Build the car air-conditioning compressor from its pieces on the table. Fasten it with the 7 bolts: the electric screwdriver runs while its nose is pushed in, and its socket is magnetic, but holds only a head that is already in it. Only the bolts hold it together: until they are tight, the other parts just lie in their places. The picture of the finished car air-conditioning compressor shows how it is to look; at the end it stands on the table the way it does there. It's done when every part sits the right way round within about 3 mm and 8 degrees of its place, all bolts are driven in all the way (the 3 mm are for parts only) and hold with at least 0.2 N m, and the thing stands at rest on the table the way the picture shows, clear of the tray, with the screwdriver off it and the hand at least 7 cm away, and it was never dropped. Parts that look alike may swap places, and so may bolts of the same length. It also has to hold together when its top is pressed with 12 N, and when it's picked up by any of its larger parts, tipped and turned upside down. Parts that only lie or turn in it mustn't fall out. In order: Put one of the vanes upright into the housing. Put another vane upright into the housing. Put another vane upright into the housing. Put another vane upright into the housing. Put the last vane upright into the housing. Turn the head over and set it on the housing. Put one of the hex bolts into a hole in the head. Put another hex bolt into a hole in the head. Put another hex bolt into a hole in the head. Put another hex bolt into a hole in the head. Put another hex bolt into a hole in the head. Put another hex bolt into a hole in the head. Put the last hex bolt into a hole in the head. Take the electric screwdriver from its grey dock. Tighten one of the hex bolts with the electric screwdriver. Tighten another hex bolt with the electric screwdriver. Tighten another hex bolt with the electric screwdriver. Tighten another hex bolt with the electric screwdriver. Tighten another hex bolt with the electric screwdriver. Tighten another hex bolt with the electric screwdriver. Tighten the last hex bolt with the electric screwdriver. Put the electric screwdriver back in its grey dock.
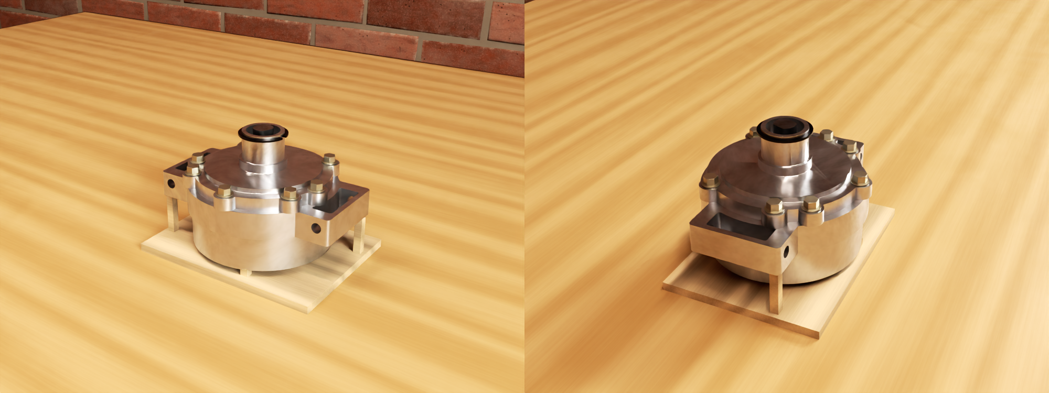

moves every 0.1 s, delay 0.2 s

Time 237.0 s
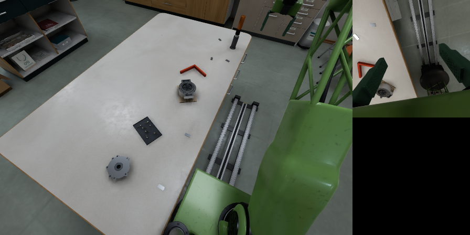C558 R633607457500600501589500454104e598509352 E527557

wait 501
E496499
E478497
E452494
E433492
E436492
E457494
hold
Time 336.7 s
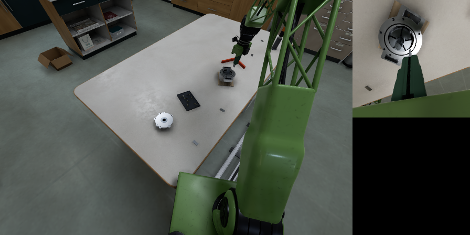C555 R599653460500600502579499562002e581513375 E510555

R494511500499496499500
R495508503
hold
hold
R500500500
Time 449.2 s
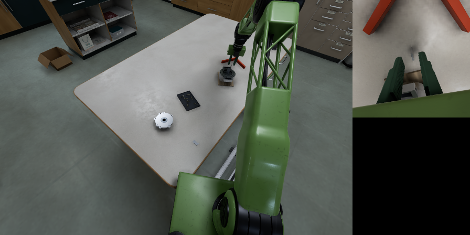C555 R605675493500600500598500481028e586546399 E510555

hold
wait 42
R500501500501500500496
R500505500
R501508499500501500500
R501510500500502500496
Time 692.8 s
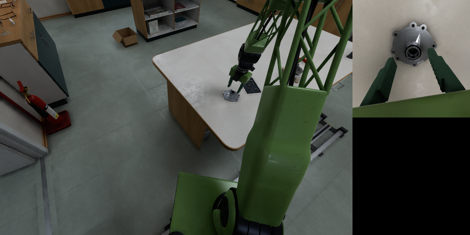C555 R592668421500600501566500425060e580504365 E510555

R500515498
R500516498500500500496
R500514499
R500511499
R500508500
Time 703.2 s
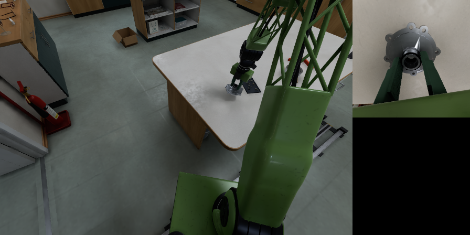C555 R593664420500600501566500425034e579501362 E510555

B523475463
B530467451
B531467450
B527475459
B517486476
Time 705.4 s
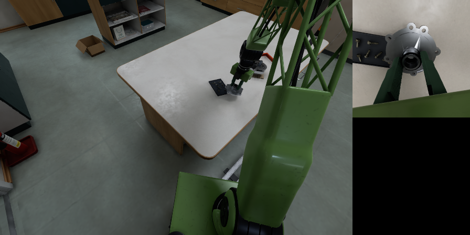C555 R593664421500600501567500426034e580501362 E510555

R516494516500484500500
R518494519500482500500
R518494519500482500500
R519494518500482500500
R519494517501482500500
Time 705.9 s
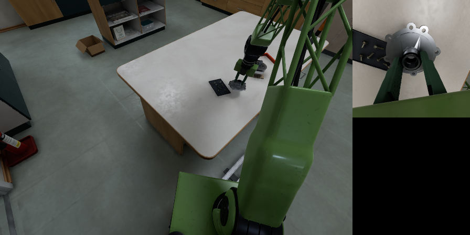C555 R600661429500600500584500446034e583503364 E510555

R518494517501482500500
R518495517500482499500
R518495517500482499500
R518494517500482500500
R518493518501482500500
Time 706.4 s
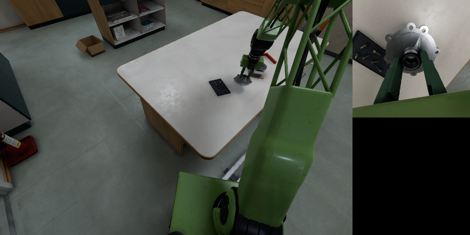C555 R610659438500600501597500477034e588506366 E510555

R517494519500482500500
R517493518500482500500
R518493518500482500500
R519493518501483500500
R519494519501482500500
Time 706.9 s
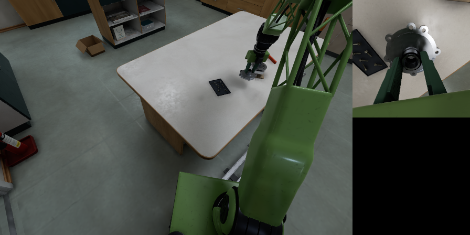C555 R620656448500600501599500511034e593511369 E510555

R519495518500482499500
R518495519500482499500
R517494519500482500500
R517494517500482500500
R516495516501484500500
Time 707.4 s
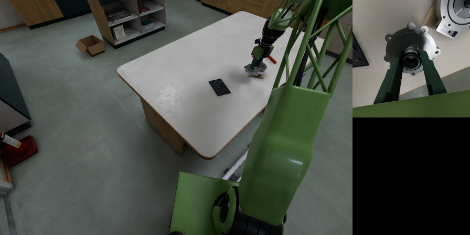C555 R629653458500600501590499544034e598516373 E510555

R515495515501486500500
R512496512500489500500
R508498508500493500500
R504499504500496500500
R503497501501498500500
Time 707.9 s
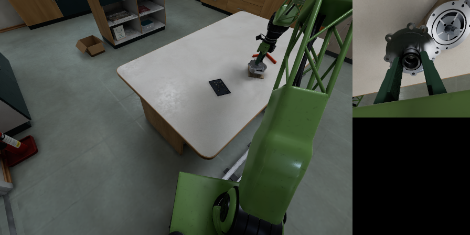C555 R637651465500600501576500565034e603521376 E510555

hold
R500499500500500500500
hold
hold
hold
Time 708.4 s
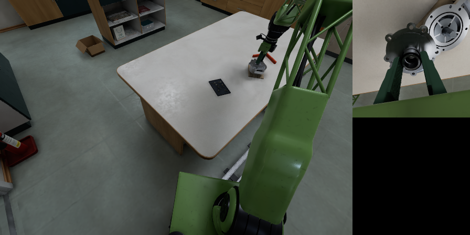C555 R638651466500600501574499567034e603522376 E510555

hold
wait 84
R503499504
R508499509
R514500516
R518499522
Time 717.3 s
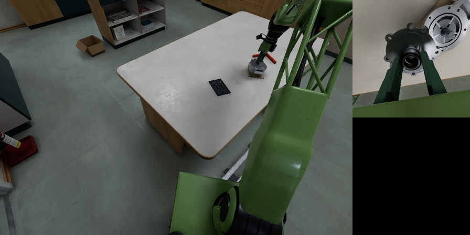C555 R639650467500600501574499567034e604523377 E510555

R521500525
R523500526
R521503523
R517508518
R511511511
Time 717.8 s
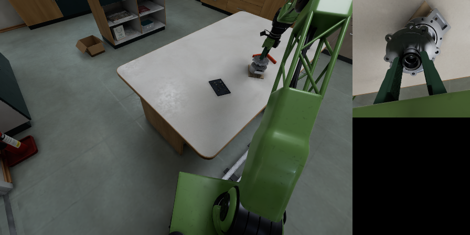C555 R649651479500600501574500567034e609533383 E510555

R505511504
R501508500
R500504499
hold
hold
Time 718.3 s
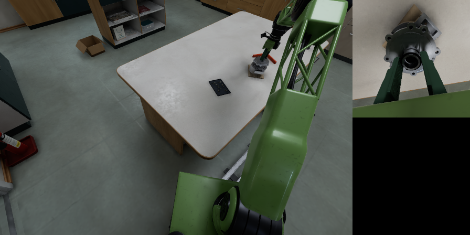C555 R653656483500600502574499567034e613541387 E510555

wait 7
R500500500
R500501500500499500500
R500502500
R500502500
R500502500
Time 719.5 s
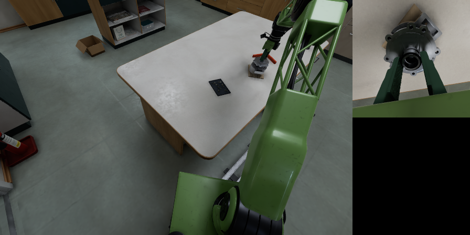C555 R653657483500600501574499568034e613541388 E510555

R499504500
R499506500
R500499500
hold
hold
hold
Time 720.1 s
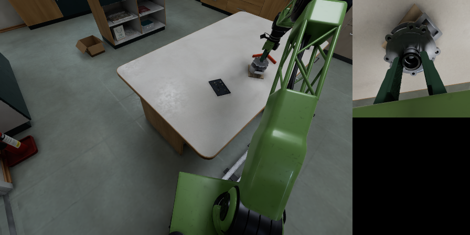C555 R653657483500600501573499568034e613541388 E510555

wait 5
R499500500
R499501500
R500502500
R500502500
R500501500
R500501500
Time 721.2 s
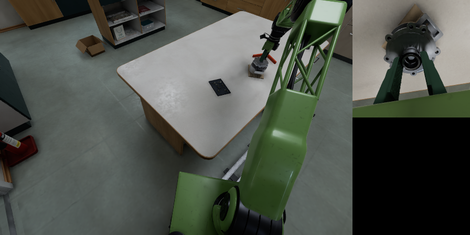C555 R653658483500600501573499568034e613542388 E510555

R500502500
R500503500
R500503500
R500503500
R500502500
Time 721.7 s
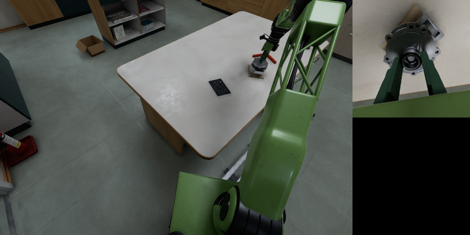C555 R653659483500600501573499568034e613542388 E510555

R500502500
R500503500
R500503500
R500503500
R500502500
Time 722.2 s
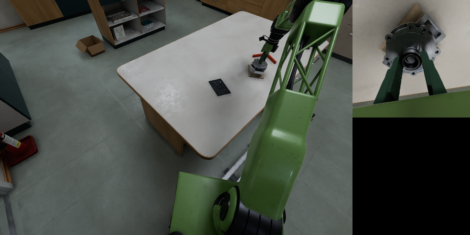C555 R653661483500600501573499568034e613543389 E510555

R500503500
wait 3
R501502500
R500502499
R499503499
R499503500
R500503501
hold
